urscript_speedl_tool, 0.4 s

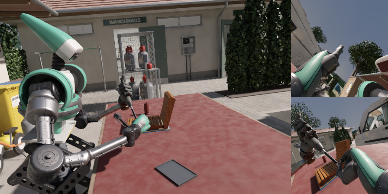R -77 358 998, -26 36 90, 80 -44 40, 0, tips 18 41 107, 19 52 107, 7 45 62, -10 43 56, -22 42 51. L -169 171 1033, -44 -37 -82, -81 55 19, 0, tips 66 -95 79, 22 -44 77, 5 -39 75, -11 -36 73, -28 -42 75. Base. Camera 481, -2 22 97, 100 9 0

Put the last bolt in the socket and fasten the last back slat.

speedl(in_tool([0.004, 0.004, 0.001, 0.00, 0.00, 0.00]), a=5) # right
rq_move(255) # right
set_thumb([0.000, 0.000, 0.000]) # right
set_index([0.000, 0.000, 0.000]) # right
set_middle([0.000, 0.000, 0.000]) # right
set_ring([0.000, 0.000, 0.000]) # right
set_little([0.000, 0.000, 0.000]) # right
speedl(in_tool([0.000, 0.000, 0.000, 0.00, 0.00, 0.00]), a=5) # left
rq_move(255) # left
set_thumb([0.000, 0.000, 0.000]) # left
set_index([0.000, 0.000, 0.000]) # left
set_middle([0.000, 0.000, 0.000]) # left
set_ring([0.000, 0.000, 0.000]) # left
set_little([0.000, 0.000, 0.000]) # left
set_base([0.000, 0.000, 0.000])
